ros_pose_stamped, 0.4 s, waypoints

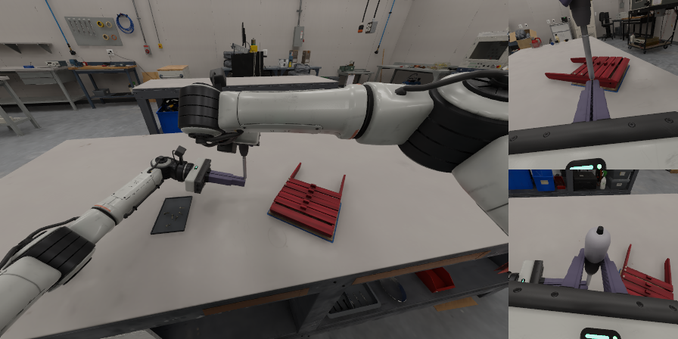R 608 47 229, 82 -15 -56, -18 -98 0, 30. L 599 61 86, 0 -98 -19, -100 0 0, 2. Base. Camera 158 3 446, 82 3 -57, 4 -100 0
right_pose: {position: {x: 0.6083, y: 0.0471, z: 0.2290}, orientation: {x: 0.879, y: -0.078, z: 0.468, w: 0.042}}
right_gripper: {position: 0.0295}
left_pose: {position: {x: 0.5990, y: 0.0606, z: 0.0856}, orientation: {x: 0.547, y: -0.545, z: 0.449, w: 0.449}}
left_gripper: {position: 0.0015}
base: {forward: 0.0000, left: 0.0000, turn_left: 0.000}

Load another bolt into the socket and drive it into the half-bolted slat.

right_pose: {position: {x: 0.6098, y: 0.0467, z: 0.2273}, orientation: {x: 0.881, y: -0.077, z: 0.465, w: 0.042}}
right_gripper: {position: 0.0195}
left_pose: {position: {x: 0.5992, y: 0.0609, z: 0.0872}, orientation: {x: 0.546, y: -0.544, z: 0.452, w: 0.450}}
left_gripper: {position: 0.0000}
base: {forward: 0.0000, left: 0.0001, turn_left: 0.000}
